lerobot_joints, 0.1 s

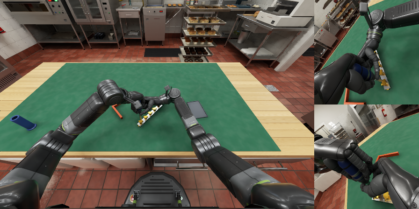R joints 43 -2 -22 60 87 -84 -2, 458 101 113, -73 61 -31, 64 77 0, 9, tips 15 29 124, 15 62 125, 7 45 63, -10 43 56, -22 42 51. L joints 48 33 -43 119 43 -88 27, 460 101 138, 0 0 -100, -87 50 1, 25, tips 19 -24 124, 24 -64 126, 6 -63 125, -10 -43 56, -22 -42 51. Torso joints 262. Base. Head 0 46. Camera 106 1 588, 65 0 -76, 0 -100 0
{"right_j1.pos": 43.1, "right_j2.pos": -2.2, "right_j3.pos": -22.0, "right_j4.pos": 60.1, "right_j5.pos": 86.9, "right_j6.pos": -83.6, "right_j7.pos": -1.6, "right_grip.pos": 10, "right_thumb_x.pos": 15.0, "right_thumb_y.pos": 29.1, "right_thumb_z.pos": 124.0, "right_index_x.pos": 15.5, "right_index_y.pos": 62.1, "right_index_z.pos": 125.2, "right_middle_x.pos": 6.9, "right_middle_y.pos": 45.0, "right_middle_z.pos": 63.0, "right_ring_x.pos": -9.9, "right_ring_y.pos": 43.2, "right_ring_z.pos": 56.1, "right_little_x.pos": -21.7, "right_little_y.pos": 41.7, "right_little_z.pos": 51.2, "left_j1.pos": 48.3, "left_j2.pos": 33.2, "left_j3.pos": -42.8, "left_j4.pos": 119.0, "left_j5.pos": 43.4, "left_j6.pos": -88.2, "left_j7.pos": 27.3, "left_grip.pos": 26, "left_thumb_x.pos": 19.0, "left_thumb_y.pos": -24.2, "left_thumb_z.pos": 124.3, "left_index_x.pos": 23.8, "left_index_y.pos": -64.5, "left_index_z.pos": 125.7, "left_middle_x.pos": 6.0, "left_middle_y.pos": -63.2, "left_middle_z.pos": 124.6, "left_ring_x.pos": -10.2, "left_ring_y.pos": -42.6, "left_ring_z.pos": 55.9, "left_little_x.pos": -21.7, "left_little_y.pos": -41.8, "left_little_z.pos": 50.8, "t1.pos": 262.2, "forward.pos": 0.0, "left.pos": 0.0, "turn_left.pos": 0.0, "pan.pos": 0.0, "tilt.pos": 45.7}

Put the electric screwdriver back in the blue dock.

{"right_j1.pos": 43.3, "right_j2.pos": -2.1, "right_j3.pos": -22.0, "right_j4.pos": 59.9, "right_j5.pos": 86.9, "right_j6.pos": -83.6, "right_j7.pos": -1.7, "right_grip.pos": 17, "right_thumb_x.pos": 16.0, "right_thumb_y.pos": 22.1, "right_thumb_z.pos": 124.0, "right_index_x.pos": 15.5, "right_index_y.pos": 70.1, "right_index_z.pos": 125.2, "right_middle_x.pos": 6.9, "right_middle_y.pos": 45.0, "right_middle_z.pos": 65.0, "right_ring_x.pos": -9.9, "right_ring_y.pos": 42.1, "right_ring_z.pos": 58.1, "right_little_x.pos": -21.7, "right_little_y.pos": 40.7, "right_little_z.pos": 52.2, "left_j1.pos": 48.2, "left_j2.pos": 33.2, "left_j3.pos": -42.8, "left_j4.pos": 119.0, "left_j5.pos": 43.5, "left_j6.pos": -88.2, "left_j7.pos": 27.3, "left_grip.pos": 10, "left_thumb_x.pos": 19.9, "left_thumb_y.pos": -58.3, "left_thumb_z.pos": 111.3, "left_index_x.pos": 20.9, "left_index_y.pos": -45.6, "left_index_z.pos": 118.8, "left_middle_x.pos": 5.9, "left_middle_y.pos": -48.8, "left_middle_z.pos": 117.8, "left_ring_x.pos": -10.6, "left_ring_y.pos": -42.1, "left_ring_z.pos": 56.3, "left_little_x.pos": -21.2, "left_little_y.pos": -41.5, "left_little_z.pos": 51.1, "t1.pos": 262.1, "forward.pos": 0.0, "left.pos": 0.0, "turn_left.pos": 0.0, "pan.pos": 0.0, "tilt.pos": 45.7}
